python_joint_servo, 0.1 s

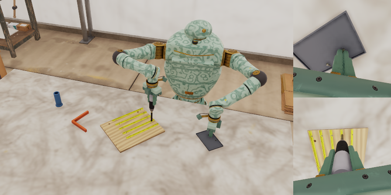R joints 120 44 -92 104 -117 116 -124, 525 -198 172, -1 0 -100, 56 83 0, 30. L joints 119 30 -121 94 122 -77 162, 564 169 15, 0 0 -100, -99 14 0, 2. Torso joints 177. Base. Camera 1832 58 1240, -77 -17 -61, -22 98 0
right.servo_j([2.099, 0.761, -1.605, 1.820, -2.044, 2.028, -2.165])
right.gripper.move(0.030)
left.servo_j([2.078, 0.531, -2.110, 1.634, 2.131, -1.342, 2.827])
left.gripper.move(0.002)
torso.move(0.177)
base.move(0.000, 0.000, 0.000)

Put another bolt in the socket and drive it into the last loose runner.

right.servo_j([2.097, 0.760, -1.606, 1.819, -2.044, 2.026, -2.165])
right.gripper.move(0.021)
left.servo_j([2.076, 0.530, -2.111, 1.631, 2.129, -1.342, 2.828])
left.gripper.move(0.000)
